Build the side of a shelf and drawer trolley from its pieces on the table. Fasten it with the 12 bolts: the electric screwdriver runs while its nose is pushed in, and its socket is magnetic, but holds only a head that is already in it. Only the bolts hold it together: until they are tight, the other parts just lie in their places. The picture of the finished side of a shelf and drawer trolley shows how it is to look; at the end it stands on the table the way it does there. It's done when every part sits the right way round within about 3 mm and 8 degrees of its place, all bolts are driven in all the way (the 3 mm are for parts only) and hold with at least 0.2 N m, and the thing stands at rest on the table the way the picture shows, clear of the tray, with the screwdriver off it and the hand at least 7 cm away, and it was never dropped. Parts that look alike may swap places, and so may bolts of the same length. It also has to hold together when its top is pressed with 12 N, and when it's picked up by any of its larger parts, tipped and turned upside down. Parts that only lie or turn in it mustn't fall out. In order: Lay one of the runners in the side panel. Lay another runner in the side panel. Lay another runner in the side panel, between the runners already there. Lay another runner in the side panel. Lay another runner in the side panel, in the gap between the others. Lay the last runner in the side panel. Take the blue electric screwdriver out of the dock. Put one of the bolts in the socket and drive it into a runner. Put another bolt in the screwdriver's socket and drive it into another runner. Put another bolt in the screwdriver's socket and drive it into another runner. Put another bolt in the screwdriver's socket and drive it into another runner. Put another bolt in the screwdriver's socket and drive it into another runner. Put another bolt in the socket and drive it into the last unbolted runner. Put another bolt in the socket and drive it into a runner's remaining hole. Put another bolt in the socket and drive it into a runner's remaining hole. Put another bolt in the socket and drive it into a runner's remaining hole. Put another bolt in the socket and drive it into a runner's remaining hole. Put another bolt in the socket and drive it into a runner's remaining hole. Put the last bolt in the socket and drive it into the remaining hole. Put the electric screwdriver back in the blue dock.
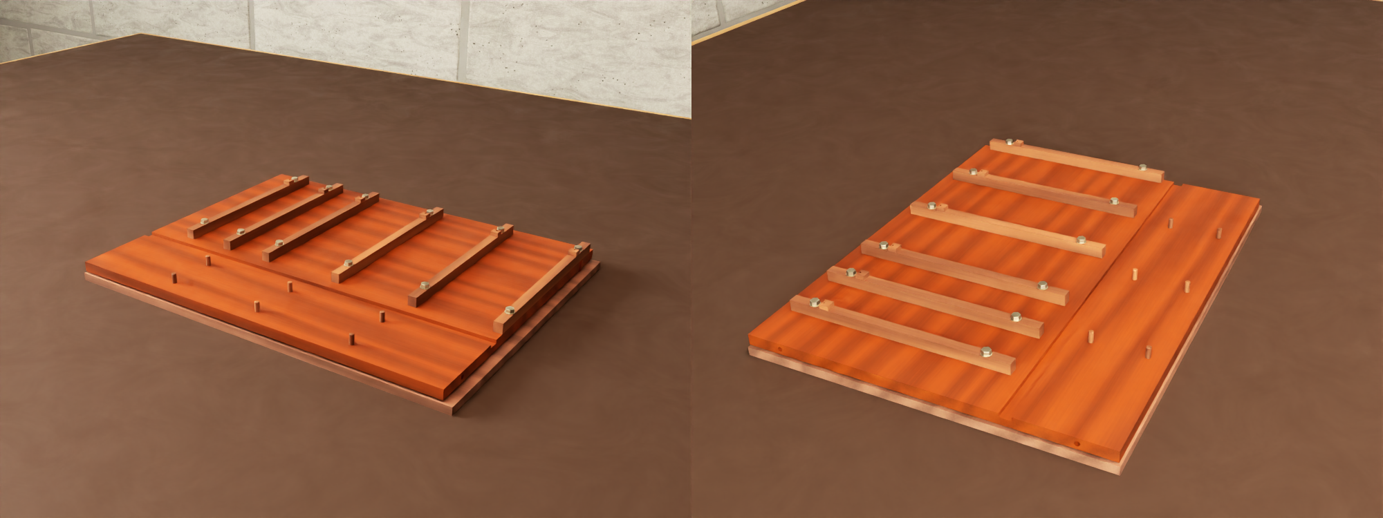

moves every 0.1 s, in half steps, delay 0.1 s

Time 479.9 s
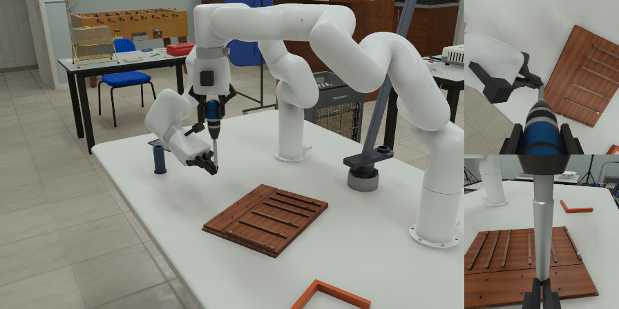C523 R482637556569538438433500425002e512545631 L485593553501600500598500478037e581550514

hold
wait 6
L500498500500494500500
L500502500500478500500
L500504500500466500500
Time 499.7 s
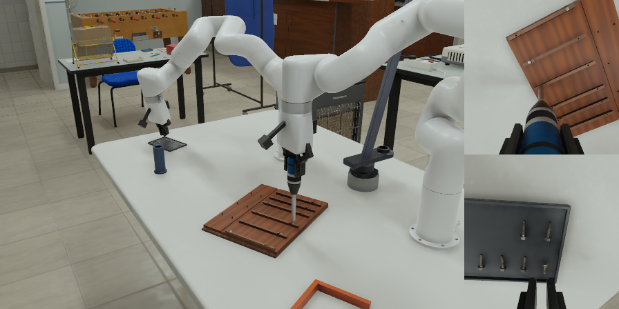C523 R423662710516597519422500563010e496556649 L539623520500600500452500588037e640530510

L500502500
L500502500
hold
L500500500
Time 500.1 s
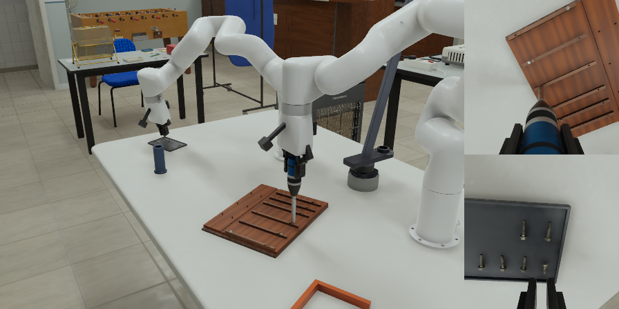C523 R423662710516597519422500563010e496556649 L539624520500600500452500588037e640530510

L500498500
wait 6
L500496500
L498494501
hold
L497496500502500499500
hold
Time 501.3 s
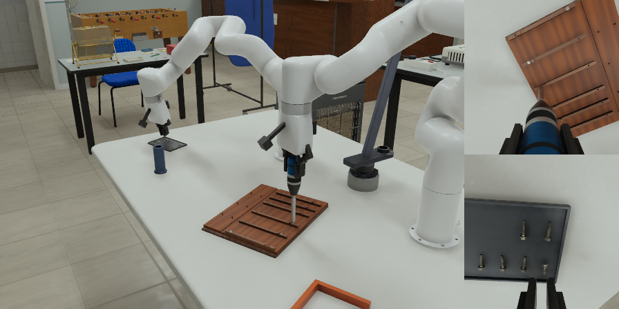C523 R423662710516597519422500563010e496556649 L538623521500600500453500588037e640530510

hold
hold
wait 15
L501498502498500501500
hold
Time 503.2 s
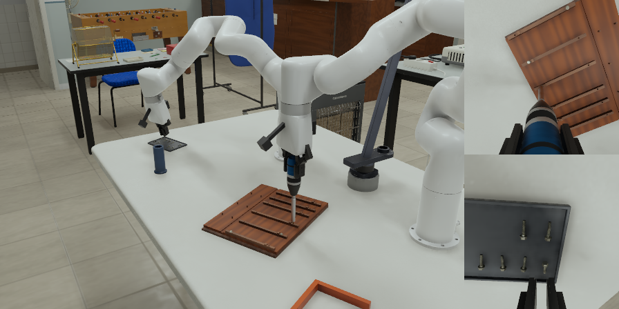C523 R423662710516597519422500563010e496556649 L538623520500600500452500588037e640530510

hold
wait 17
L500500500
L500502500
L500502500
